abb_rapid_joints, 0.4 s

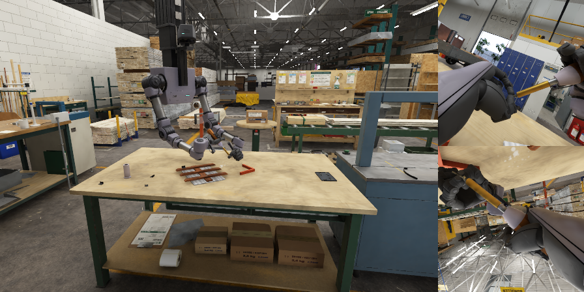R joints 12 -5 65 -91 94 -55, 461 38 1037, 37 80 47, -65 58 -49, 0, tips 35 63 104, 21 37 69, 5 36 69, -11 31 65, -25 29 62. L joints 15 2 60 108 -59 -51, 525 23 898, 4 -98 -21, -89 6 -45, 0, tips 16 -41 108, 21 -52 109, 5 -44 67, -12 -41 60, -27 -39 54. Torso joints 552. Base. Camera 1480 -1182 1384, -64 73 -26, 75 66 0
T_ROB_R: MoveAbsJ [11.7,-5.3,65.4,-91.4,94.1,-55.3], vmax, fine, tool0;
T_ROB_R: g_MoveTo 0.0;
T_ROB_R: Set_thumb [35.4,62.7,103.7];
T_ROB_R: Set_index [21.1,37.0,68.7];
T_ROB_R: Set_middle [5.0,35.6,68.7];
T_ROB_R: Set_ring [-10.5,31.4,64.7];
T_ROB_R: Set_little [-25.3,29.5,61.7];
T_ROB_L: MoveAbsJ [14.7,1.9,59.9,108.4,-59.4,-50.9], vmax, fine, tool0;
T_ROB_L: g_MoveTo 0.0;
T_ROB_L: Set_thumb [16.2,-41.2,107.6];
T_ROB_L: Set_index [21.3,-51.8,108.7];
T_ROB_L: Set_middle [5.0,-43.7,67.4];
T_ROB_L: Set_ring [-11.5,-41.2,59.7];
T_ROB_L: Set_little [-27.4,-38.6,53.9];
Set_torso [552.0];
Set_base [0.0,0.0,0.0];

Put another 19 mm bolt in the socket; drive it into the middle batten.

T_ROB_R: MoveAbsJ [11.8,-5.3,65.6,-91.6,94.1,-54.8], vmax, fine, tool0;
T_ROB_R: Set_thumb [34.5,65.5,102.2];
T_ROB_R: Set_index [21.1,44.0,56.7];
T_ROB_R: Set_middle [6.0,45.6,57.8];
T_ROB_R: Set_ring [-10.5,40.5,51.9];
T_ROB_R: Set_little [-26.3,38.5,46.7];
T_ROB_L: MoveAbsJ [13.4,1.7,62.9,107.3,-58.7,-49.0], vmax, fine, tool0;
T_ROB_L: Set_thumb [17.7,-44.0,106.5];
T_ROB_L: Set_index [21.4,-48.4,106.9];
T_ROB_L: Set_middle [5.0,-43.7,67.0];
T_ROB_L: Set_ring [-11.4,-40.7,59.9];
T_ROB_L: Set_little [-27.1,-38.7,53.8];
